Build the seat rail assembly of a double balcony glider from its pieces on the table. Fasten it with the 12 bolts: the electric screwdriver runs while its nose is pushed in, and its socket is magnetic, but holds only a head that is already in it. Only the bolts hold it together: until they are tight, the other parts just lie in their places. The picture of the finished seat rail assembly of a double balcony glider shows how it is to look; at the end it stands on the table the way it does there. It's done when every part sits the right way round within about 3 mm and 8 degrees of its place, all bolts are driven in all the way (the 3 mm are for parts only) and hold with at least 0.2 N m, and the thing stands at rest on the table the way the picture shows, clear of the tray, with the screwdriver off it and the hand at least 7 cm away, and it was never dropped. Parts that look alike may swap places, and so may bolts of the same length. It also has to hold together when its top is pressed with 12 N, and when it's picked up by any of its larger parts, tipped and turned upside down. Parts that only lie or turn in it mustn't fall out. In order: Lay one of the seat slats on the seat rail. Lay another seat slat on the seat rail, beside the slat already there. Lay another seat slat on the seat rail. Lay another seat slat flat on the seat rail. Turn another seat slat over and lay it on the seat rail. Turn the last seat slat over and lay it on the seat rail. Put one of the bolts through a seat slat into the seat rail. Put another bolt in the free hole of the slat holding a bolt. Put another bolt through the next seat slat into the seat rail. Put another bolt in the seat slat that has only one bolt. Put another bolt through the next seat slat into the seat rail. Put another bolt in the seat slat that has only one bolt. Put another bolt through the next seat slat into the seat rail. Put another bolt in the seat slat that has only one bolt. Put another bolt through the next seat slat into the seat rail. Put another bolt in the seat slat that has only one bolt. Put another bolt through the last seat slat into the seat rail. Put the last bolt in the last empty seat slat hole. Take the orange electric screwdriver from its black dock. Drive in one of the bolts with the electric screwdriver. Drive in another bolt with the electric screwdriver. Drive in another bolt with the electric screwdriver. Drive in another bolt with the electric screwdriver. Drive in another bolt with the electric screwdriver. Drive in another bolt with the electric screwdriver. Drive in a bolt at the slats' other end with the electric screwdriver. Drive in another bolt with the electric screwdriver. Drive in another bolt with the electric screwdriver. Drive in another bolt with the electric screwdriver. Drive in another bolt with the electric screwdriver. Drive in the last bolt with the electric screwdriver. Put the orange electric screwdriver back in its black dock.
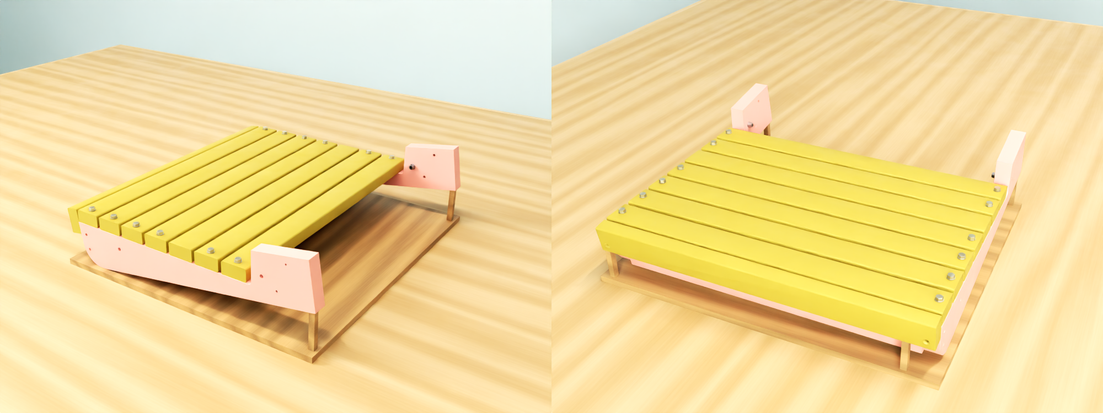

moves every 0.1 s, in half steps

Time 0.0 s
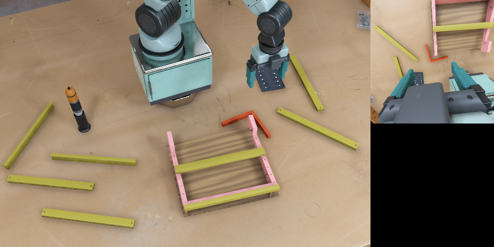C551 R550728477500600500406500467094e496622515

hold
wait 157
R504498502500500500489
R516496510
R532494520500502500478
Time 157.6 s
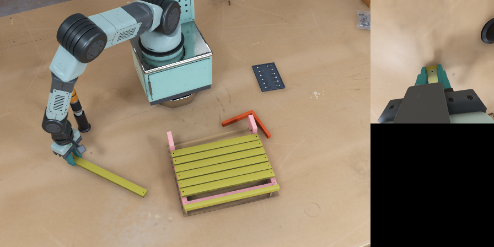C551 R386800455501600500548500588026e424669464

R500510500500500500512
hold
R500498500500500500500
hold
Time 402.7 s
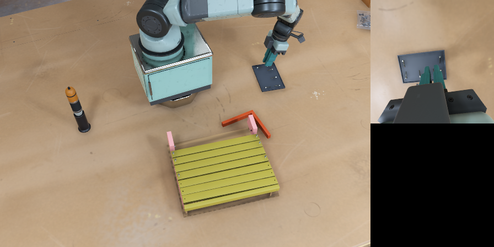C551 R568790561473596493476500597011e551679513

R510508502498500510500
R515514503496500517500
R518520503495500519500
R518524503495500519500
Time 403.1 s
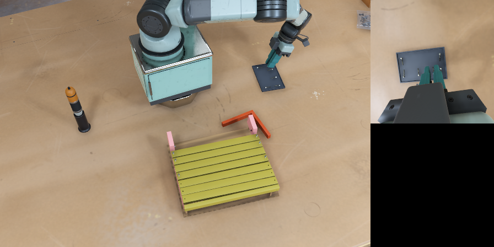C551 R572793561462592491476500597011e554687516

R513524503496500514500
R507522502
hold
R500504500500500500500
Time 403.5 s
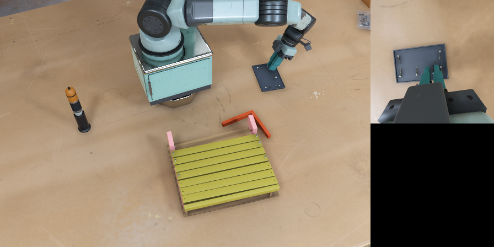C551 R573797561458590489476500597011e556693519

hold
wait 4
R499502498
R499504498
R500508500
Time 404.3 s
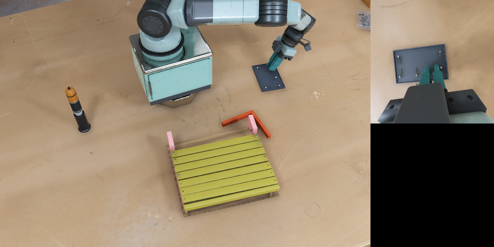C551 R573797561458590489476500597011e556694519

R500508500
R500508500
R500506500
R500506500
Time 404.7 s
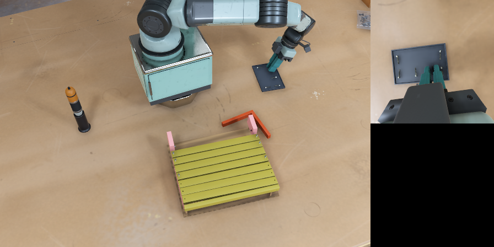C551 R573799561458590489476500597011e556695519

R500504500
R500500500
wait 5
R500500500500500500497
hold
hold
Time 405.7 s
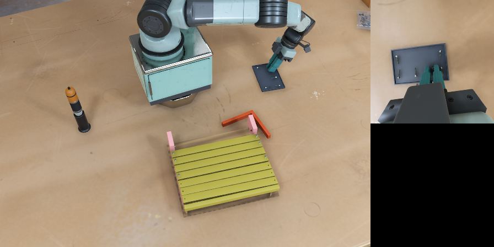C551 R573799561458590489476500597007e556695519

hold
R500500500500500500497
hold
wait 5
Re501494507
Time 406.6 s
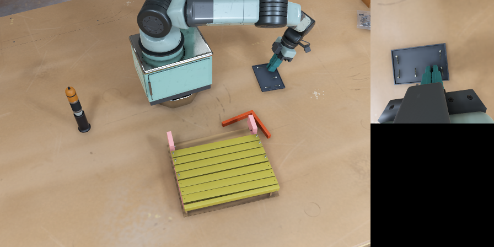C551 R573799561458590489476500597006e556695519

hold
R500494500500502500500
R499486498500504500500
R499484498500518500500
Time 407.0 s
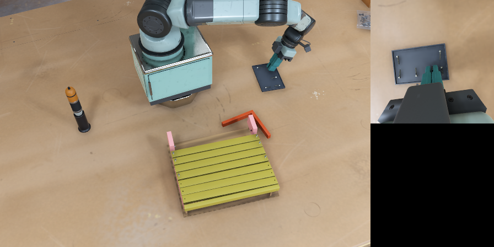C551 R573798561458590490477500597006e556693520

R497488500500536500500
R497494500500554500500
R497498500500568500500
R496498498501576502500
